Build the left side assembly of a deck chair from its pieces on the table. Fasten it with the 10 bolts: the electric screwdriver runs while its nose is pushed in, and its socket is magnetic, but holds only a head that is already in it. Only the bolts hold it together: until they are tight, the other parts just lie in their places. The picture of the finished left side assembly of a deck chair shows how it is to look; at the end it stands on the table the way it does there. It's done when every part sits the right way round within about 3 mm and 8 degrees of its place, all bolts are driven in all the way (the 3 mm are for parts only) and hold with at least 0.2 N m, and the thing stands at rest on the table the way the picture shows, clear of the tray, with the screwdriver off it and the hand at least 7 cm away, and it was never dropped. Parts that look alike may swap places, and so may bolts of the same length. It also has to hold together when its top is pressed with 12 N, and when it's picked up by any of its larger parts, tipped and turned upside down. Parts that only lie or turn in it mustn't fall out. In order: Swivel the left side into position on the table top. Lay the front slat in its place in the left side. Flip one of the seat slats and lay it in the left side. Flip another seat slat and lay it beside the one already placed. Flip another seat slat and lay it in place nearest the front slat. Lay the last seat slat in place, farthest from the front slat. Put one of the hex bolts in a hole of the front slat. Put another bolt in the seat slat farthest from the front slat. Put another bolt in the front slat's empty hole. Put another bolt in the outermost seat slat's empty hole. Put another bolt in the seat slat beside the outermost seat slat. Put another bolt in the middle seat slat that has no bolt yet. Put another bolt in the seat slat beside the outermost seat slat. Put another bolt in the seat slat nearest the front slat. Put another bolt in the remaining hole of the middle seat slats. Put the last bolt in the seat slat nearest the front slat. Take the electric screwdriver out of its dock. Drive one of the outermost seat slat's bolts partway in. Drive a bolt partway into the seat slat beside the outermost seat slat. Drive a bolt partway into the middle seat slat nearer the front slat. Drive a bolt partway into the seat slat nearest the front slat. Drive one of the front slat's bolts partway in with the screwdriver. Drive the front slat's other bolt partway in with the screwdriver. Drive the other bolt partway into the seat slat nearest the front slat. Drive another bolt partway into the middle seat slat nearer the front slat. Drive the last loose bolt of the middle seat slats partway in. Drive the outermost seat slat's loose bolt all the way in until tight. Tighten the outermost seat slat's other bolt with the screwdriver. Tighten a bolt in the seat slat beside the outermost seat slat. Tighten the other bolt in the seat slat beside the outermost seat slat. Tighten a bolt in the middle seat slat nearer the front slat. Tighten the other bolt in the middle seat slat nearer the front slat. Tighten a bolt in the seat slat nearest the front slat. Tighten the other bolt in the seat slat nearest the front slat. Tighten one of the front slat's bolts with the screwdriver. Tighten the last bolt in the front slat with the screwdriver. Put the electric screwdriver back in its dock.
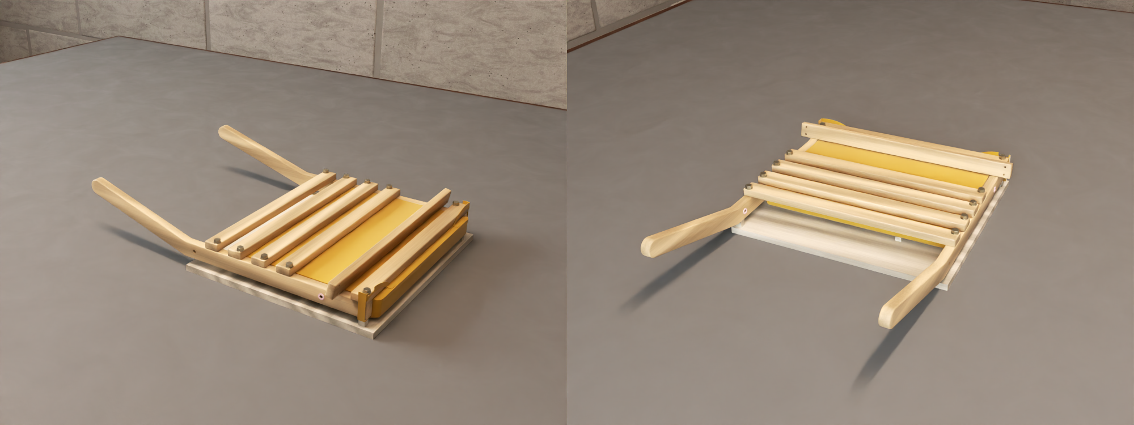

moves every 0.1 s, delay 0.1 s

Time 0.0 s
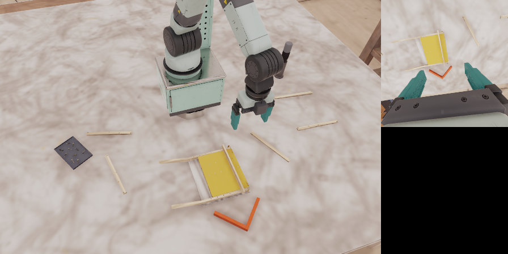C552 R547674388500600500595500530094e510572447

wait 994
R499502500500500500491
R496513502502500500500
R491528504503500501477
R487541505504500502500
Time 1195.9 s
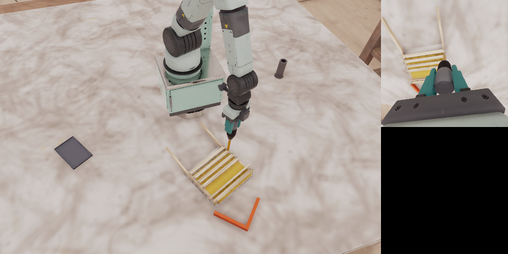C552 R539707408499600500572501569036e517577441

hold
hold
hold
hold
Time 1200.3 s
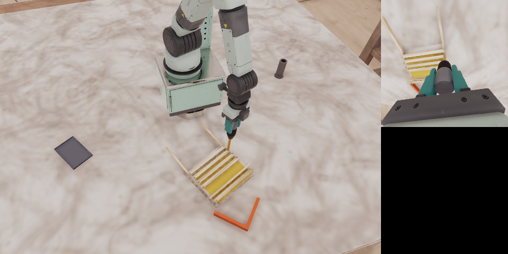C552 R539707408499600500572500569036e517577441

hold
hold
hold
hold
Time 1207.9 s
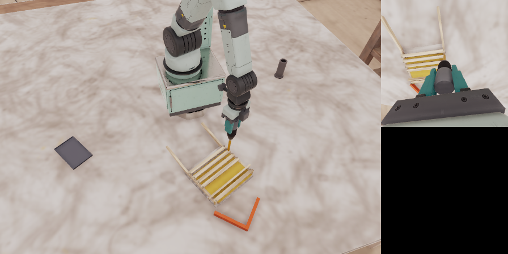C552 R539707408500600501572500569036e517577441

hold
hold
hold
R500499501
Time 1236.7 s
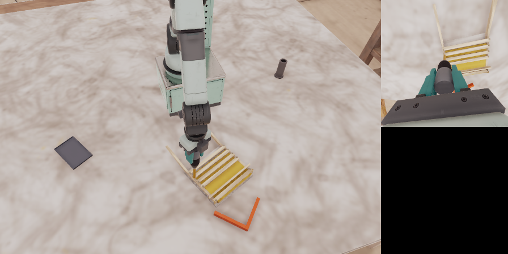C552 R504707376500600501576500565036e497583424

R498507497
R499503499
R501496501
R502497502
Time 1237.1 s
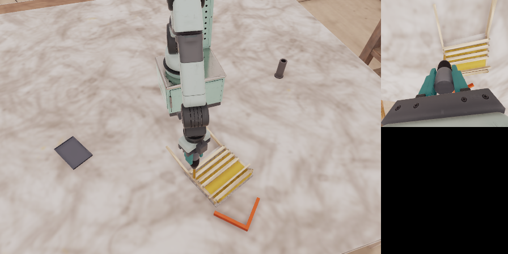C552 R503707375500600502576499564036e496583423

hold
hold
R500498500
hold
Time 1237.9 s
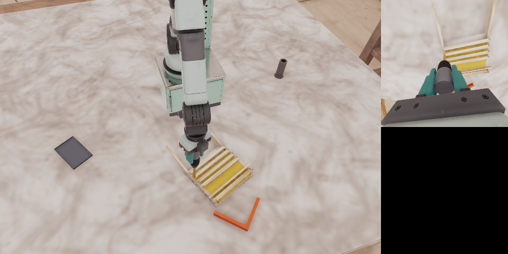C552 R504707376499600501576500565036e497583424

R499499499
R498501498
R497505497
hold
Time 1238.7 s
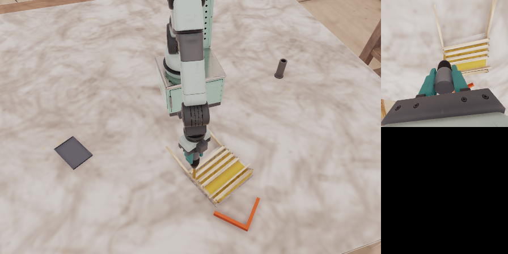C552 R504707376500600501576499564036e496583424

hold
hold
hold
hold
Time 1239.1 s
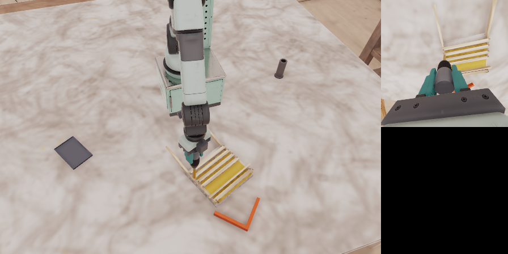C552 R504707376500600501576499565036e496583424

hold
hold
hold
R499499499
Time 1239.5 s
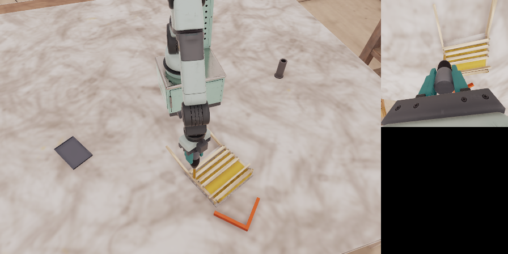C552 R504707376500600501576500565036e497583424

R498503498
R498506498
R500502500
R501496501
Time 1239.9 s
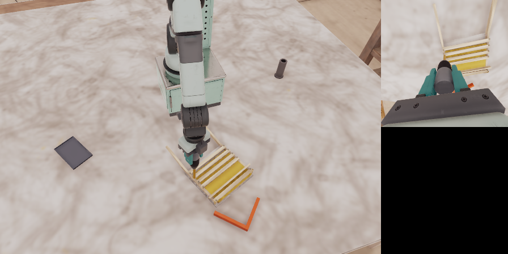C552 R503707375501600502576498565036e496584423

R501497501
hold
hold
R500498500
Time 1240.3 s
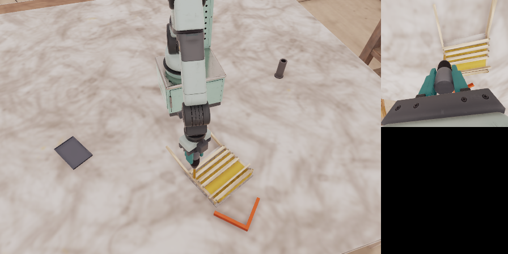C552 R504707376500600501576500565036e497583424

hold
hold
hold
hold
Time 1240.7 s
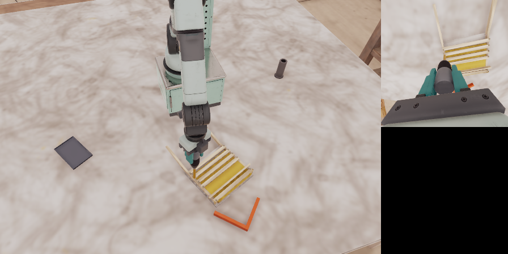C552 R504707376500600501576500565036e497583424

hold
R499499499
R498501498
R497506497
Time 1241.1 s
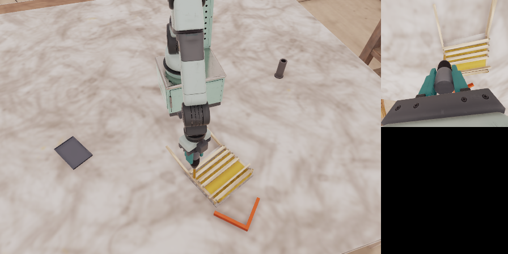C552 R504707375500600501576499565036e497583424

R498504498
R500498501
R501496502
R501498501
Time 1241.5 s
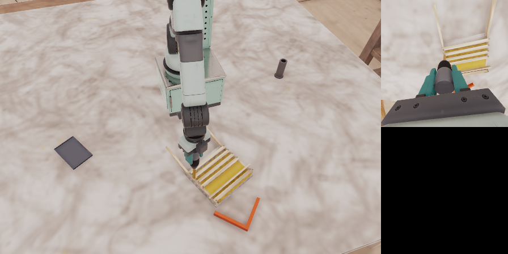C552 R503707375500600501576499565036e496583423

hold
R500498500
hold
hold
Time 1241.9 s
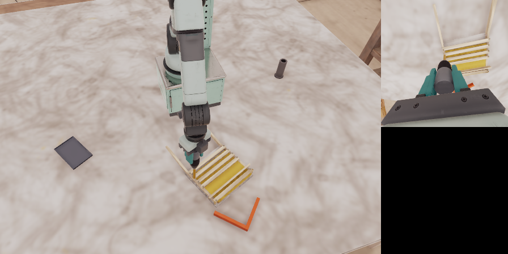C552 R504707375500600501576500565036e497583424

hold
hold
hold
hold
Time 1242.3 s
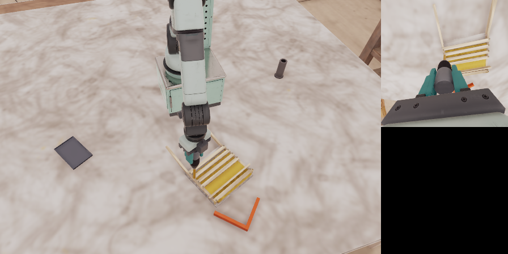C552 R504707375500600501576500565036e497583424

R499499499
R498503498
R497506497
R500501500
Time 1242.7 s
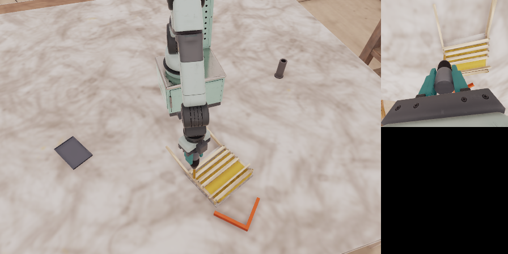C552 R503707375500600502576499565036e496583423

R501496502
R502497502
hold
R500498500
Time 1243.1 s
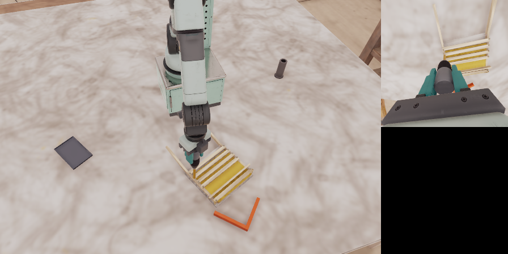C552 R504707376499600501576500565036e497583424

hold
hold
hold
hold
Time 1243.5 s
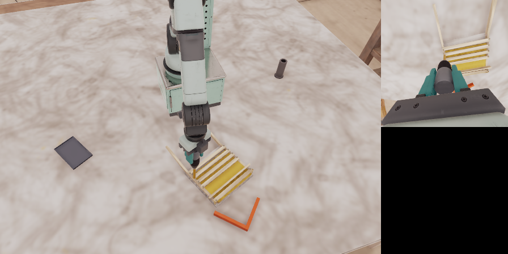C552 R504707376500600501576500565036e497583424

hold
hold
R499499499
R498503498
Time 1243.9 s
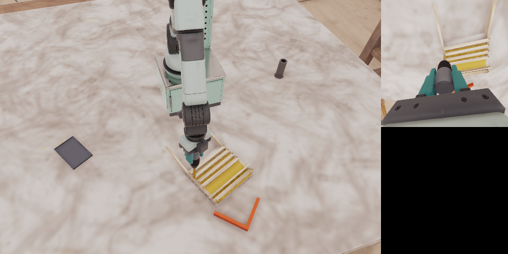C552 R504707375500600501576499565036e497583424

R497506498
R499503500
R501498502
R502497502
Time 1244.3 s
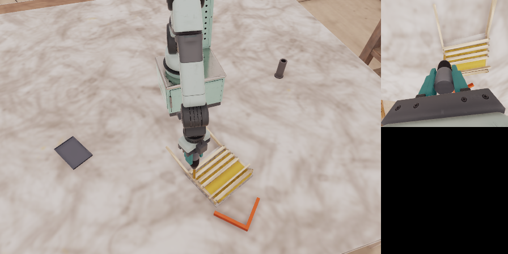C552 R503707375500600501576500565036e496583424

hold
hold
hold
hold
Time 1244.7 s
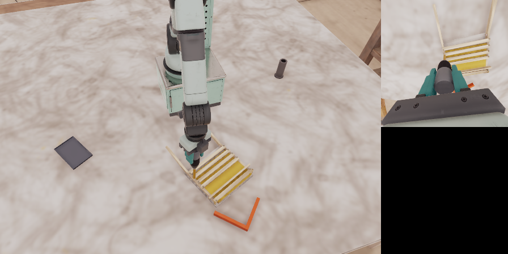C552 R504707376499600500576500565036e497583424

hold
hold
hold
R500499500
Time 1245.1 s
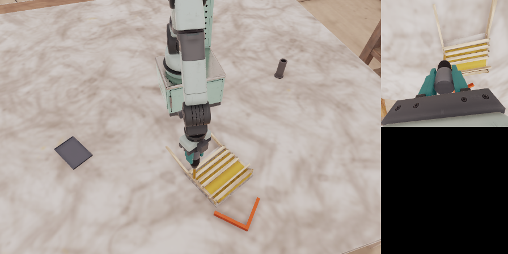C552 R504707376499600500576500565036e497583424

R499499499
R498501498
R498505498
R498506498
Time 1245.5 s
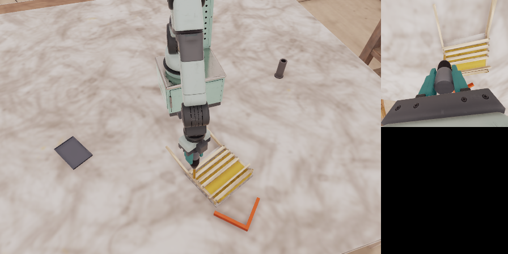C552 R503707375500600502576499565036e496583423

R500500500
R501496501
R502497501
R501498500
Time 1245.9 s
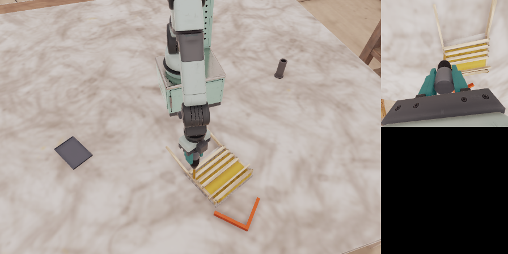C552 R504707375499600501576500564036e497583424

hold
hold
hold
hold
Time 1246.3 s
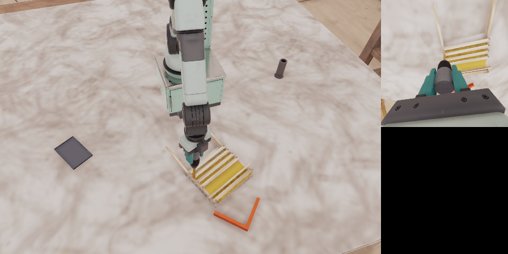C552 R504707375499600501576500565036e497583424

hold
hold
hold
R499499499
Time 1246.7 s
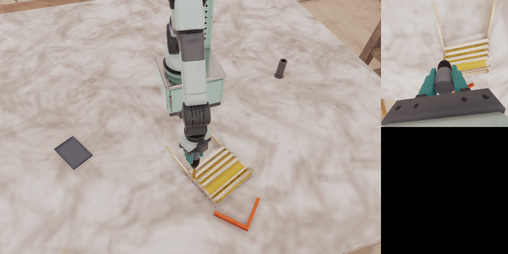C552 R504707375499600501576500565036e497583424

R498503498
R497507498
R499503499
R501497501
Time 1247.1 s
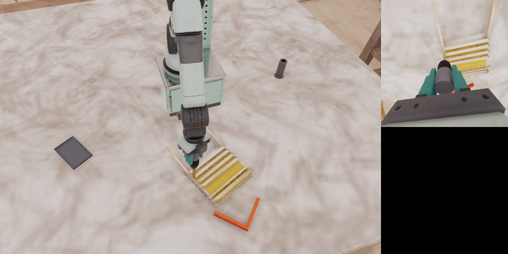C552 R503707375500600502576498565036e496584423

R502497502
hold
hold
R500499500
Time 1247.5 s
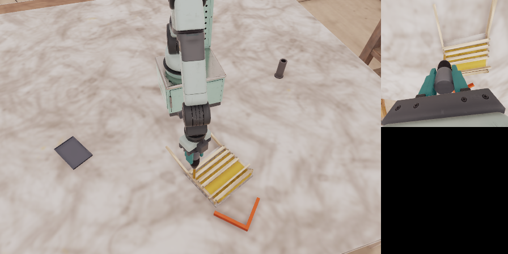C552 R504707375499600501576500565036e497583424

hold
hold
hold
hold
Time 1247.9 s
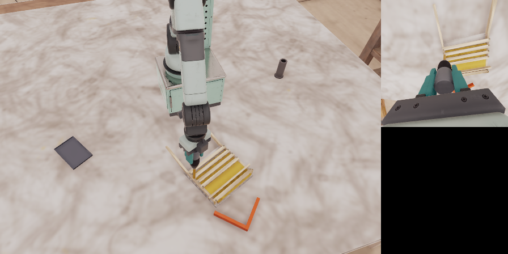C552 R504707375499600501576500565036e497583424

hold
R499499499
R498501498
R498505498
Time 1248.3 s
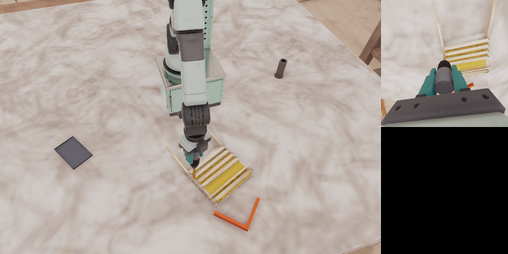C552 R503707375500600501576499565036e497583424

R498506499
R500500500
R501496501
hold
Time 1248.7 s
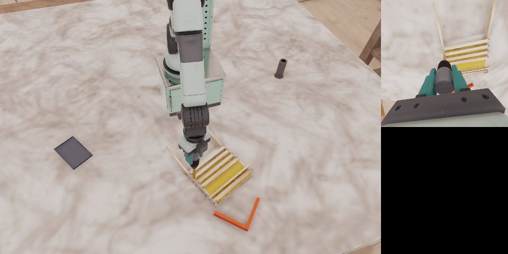C552 R503707375500600501576499565036e496583423

hold
hold
hold
hold
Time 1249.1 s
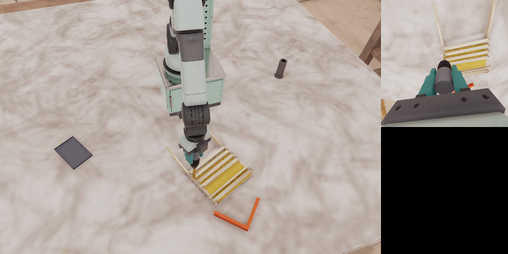C552 R504707375500600501576500565036e497583424

hold
hold
hold
hold
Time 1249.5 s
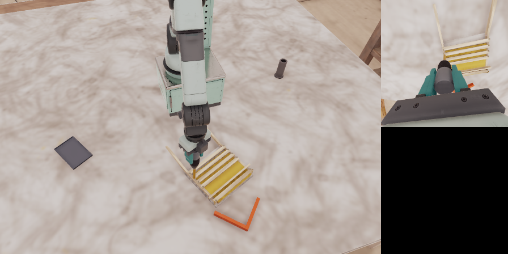C552 R504707375500600501576500565036e497583424

R499500500
R498503498
R497507498
R499503499
